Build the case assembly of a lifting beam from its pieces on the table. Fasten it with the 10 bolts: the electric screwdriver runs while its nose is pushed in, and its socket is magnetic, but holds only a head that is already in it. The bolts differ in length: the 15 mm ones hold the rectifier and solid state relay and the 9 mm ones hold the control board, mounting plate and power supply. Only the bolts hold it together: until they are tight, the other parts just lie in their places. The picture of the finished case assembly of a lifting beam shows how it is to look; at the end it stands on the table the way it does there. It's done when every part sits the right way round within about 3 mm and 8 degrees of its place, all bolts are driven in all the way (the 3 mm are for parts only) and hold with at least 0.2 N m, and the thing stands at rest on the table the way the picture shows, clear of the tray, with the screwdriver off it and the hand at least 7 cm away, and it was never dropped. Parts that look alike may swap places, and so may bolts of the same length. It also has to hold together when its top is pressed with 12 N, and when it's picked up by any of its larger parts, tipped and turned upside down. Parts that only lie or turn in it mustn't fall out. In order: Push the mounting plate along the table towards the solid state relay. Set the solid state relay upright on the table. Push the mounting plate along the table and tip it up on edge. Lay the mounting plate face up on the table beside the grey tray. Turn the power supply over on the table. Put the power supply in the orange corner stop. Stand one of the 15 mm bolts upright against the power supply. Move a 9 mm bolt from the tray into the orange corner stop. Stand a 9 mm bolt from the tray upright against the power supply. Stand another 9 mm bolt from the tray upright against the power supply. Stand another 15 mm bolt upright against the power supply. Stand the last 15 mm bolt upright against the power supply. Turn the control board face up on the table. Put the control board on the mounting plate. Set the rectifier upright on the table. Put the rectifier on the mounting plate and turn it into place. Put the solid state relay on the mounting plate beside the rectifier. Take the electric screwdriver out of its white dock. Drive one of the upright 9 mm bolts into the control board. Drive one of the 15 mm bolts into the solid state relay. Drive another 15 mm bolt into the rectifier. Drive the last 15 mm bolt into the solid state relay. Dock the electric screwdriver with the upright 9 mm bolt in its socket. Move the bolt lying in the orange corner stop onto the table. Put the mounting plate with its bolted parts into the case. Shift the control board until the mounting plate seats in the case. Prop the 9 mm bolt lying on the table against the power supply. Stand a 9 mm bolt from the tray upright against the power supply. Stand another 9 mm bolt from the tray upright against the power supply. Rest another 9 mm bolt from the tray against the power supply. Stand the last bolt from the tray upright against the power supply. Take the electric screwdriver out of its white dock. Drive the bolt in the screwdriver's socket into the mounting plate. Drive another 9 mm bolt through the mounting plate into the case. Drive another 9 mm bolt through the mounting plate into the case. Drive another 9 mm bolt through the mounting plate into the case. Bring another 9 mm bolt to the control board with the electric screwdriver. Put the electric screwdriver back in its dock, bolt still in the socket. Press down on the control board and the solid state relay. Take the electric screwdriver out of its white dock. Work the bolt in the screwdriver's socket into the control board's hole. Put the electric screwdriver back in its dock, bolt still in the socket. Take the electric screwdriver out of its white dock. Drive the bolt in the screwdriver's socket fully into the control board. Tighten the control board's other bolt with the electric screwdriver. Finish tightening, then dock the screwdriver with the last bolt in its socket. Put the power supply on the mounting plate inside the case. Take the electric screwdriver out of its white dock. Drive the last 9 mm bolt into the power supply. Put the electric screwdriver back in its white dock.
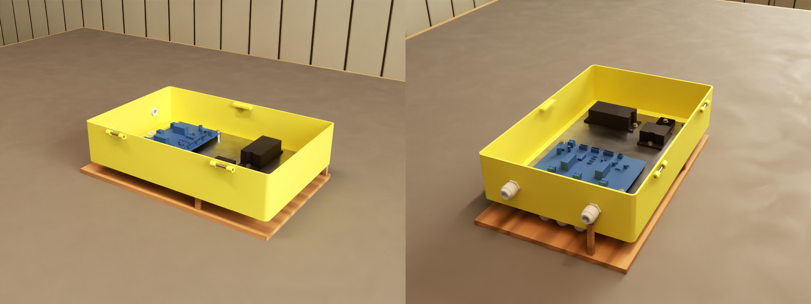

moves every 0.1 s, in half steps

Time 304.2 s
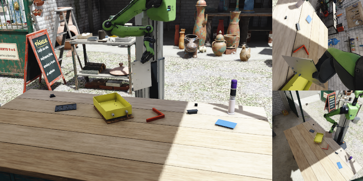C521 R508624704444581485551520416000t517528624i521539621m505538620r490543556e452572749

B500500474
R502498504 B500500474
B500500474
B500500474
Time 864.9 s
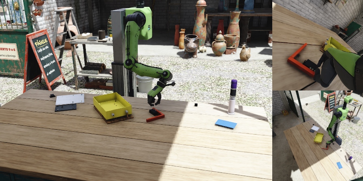C521 R526694678497600498413497451000t518536606i518559608m506543574r490540566e488635733

R501500502500500500500
hold
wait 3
Rt500500501i500500501
Rt500494508i498507509
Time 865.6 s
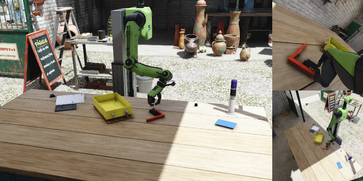C521 R526694679498600498413497451000t518536607i518559609m506543574r490540566e488635733

Rt500481516i497524517
Rt500464517i497535515
Rt499461509i499536505
Rt498471501i500520499
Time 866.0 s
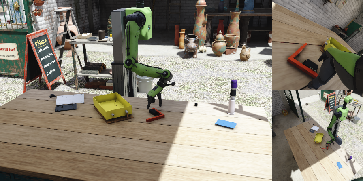C521 R526694679498600498413497451060t517496625i515600626m506543574r490540566e488635733

Ri501510497
hold
Rt499499499i500503499
hold
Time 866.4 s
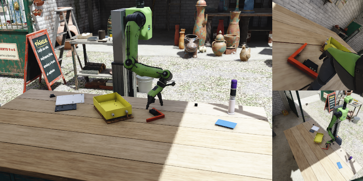C521 R526694679498600498413497451071t515489623i515606623m506543574r490540566e488635733

hold
Rt500499500
hold
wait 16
R500492500
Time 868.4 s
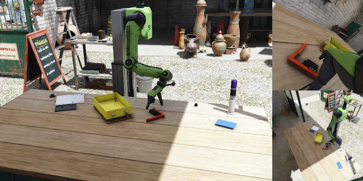C521 R526694679498600498413497451072t515488623i515606624m506543574r490540566e488635733

R502484499498500501500
R501470497499500503500
R502456495497498504500
R505440482495494504500
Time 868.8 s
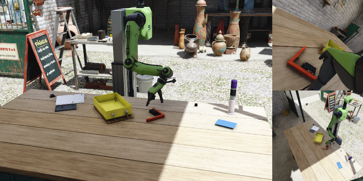C521 R526687678496600496413494450072t515488623i515606624m506543574r490540566e487634732

R510428469495490503500t500503501i500499501
R516424450497488504500t500514502i500491502
R519428432503488505500t500516501i500488502
R518438416504488505500t500513500i500488500
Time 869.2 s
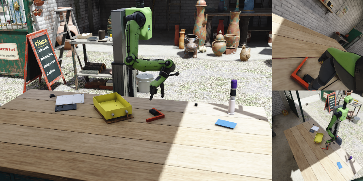C521 R529671666493600495418491443051t515502625i515593627m506543574r490540566e490629725

R515448411505486502500t500509500
R509460412504484500500t500513500i500498498
R504468419504484498500t500514500i500493499
R499478432502486499500t500511500i500487500
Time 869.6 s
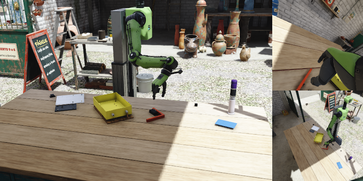C521 R531664648493600498424493435033t515516625i515586625m506543574r490540566e497620717

R497486446502488499500t500509500i500488500
R496494464500492500500t500508500i500488500
R499498485t500508500i500488500
Rt500509500i500488500
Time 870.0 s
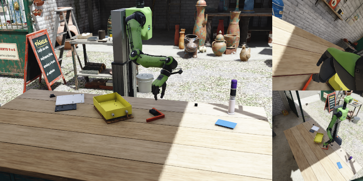C521 R531663642494600498428494431016t515526625i515570625m506543574r490540566e500617714

Rt500510500i500488500
Rt500501500i500497500
R500500500500500500500t501514495i502485495m500500499r500500499
R497500499t503529488i505472488m500500497r500500497 B500500497
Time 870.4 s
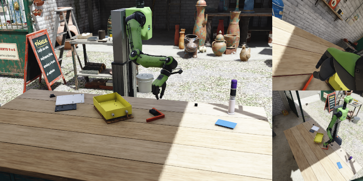C521 R531663642494600498428494431000t516538622i516555623m506543573r490540565e499617714

R492500497498502501500t505539480i508464480 B500500490
R479500492499506503500t504529484i506474484m500500497r500500497 B500500480
R464502488500508504500t505529483i506473483m500500497r500500497 B500500469
R453504485499510507500m500500497 B500500459
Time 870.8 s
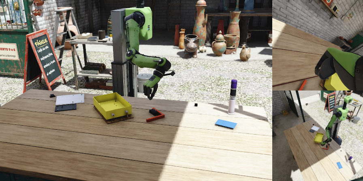C521 R514663639491600498421492439000t514543621i517551622m506544569r490540561e493616713

R448506485499512507500t505528484i506473484m500500497r500500497 B500500451
R452504487498512505500t505525487i505475486m500500497r500501497 B500500443
R455502490500510504500t504523489i504478488m500500497 B500500435
R457502494501508506500t504519492i504481491m500500497r500501498 B500500428
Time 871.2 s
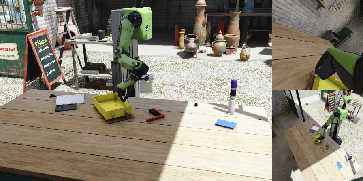C521 R471664637487599501409488461000t514543621i518551623m506544566r490541558e472614714

R458502495502508504500t501493503i498506503m500498505r500500507 B500500424
R464504499502508504500m500500504 B500500420
R471502500501506502500i499505502m500499505r500499506 B500500417
R478500501499504503500m500500502r500499503 B500500415
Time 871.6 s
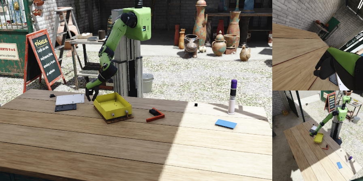C521 R427665646486599506402487484000t515538624i516557626m506543570r490541565e446613722

R486498502m500500502 B500500415
R493500503500502500500m500500502r500500501 B500500416
R501500502m500500502 B500500418
R508498498500498500500m500500502 B500500422
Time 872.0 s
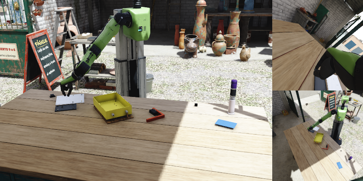C521 R379665672487599510402486512000t515537624i516557626m506542573r490540566e422612737

R516498497m500501502 B500500427
R523498492497496499500 B500500432
R527498487497494499500 B500500439
R530496484497492499500 B500500447
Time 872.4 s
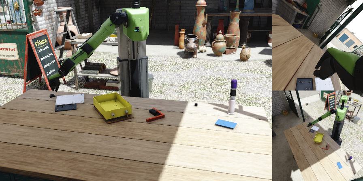C521 R356664694489599510405487527000t515537624i516557626m506543574r490540566e406613753

R535494481496492497500 B500500456
R540494477496490497500 B500500466
R542496471496488495500 B500500476
R544496471496488495500 B500500486
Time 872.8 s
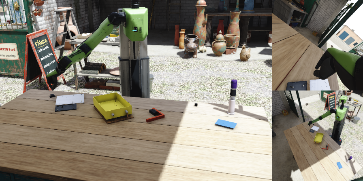C521 R352663702492599507405490529000t515537624i516557626m506543574r490540566e400615763

R543494469496490495500
R539496470496490495500
R529498477496492495500
R518498487
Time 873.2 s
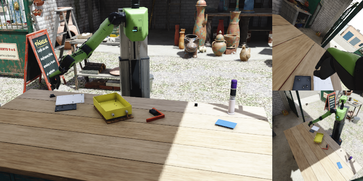C521 R359663697494600504403493524000t515537624i516557626m506543574r490540566e402617763

R508498494499498498500
hold
hold
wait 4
R500502500
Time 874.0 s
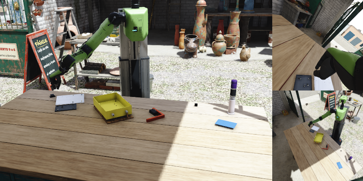C521 R359662697495600504403494523000t515537624i516557626m506543574r490540566e402617762

R500512500e500512500
R500530500e500530500
R500544500e500548500
R500550500e500554500
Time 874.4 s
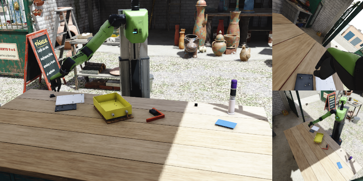C521 R359668697495600504403494523000t515537624i516557626m506543574r490540566e403622762

R502548499e500552500
R502540499e500544500
R502524499
hold
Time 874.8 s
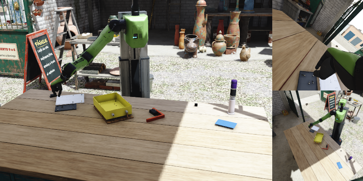C521 R360676697495600504403494523000t515537624i516557626m506543574r490540566e403631762

hold
hold
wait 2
R500500500
hold
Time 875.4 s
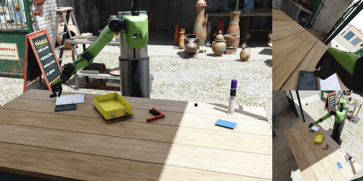C521 R360677697495600504403494523000t515537624i516557626m506543574r490540566e403631762

R500508500
R499528498499500498500
R499548498496498497500
R500558500496498497500
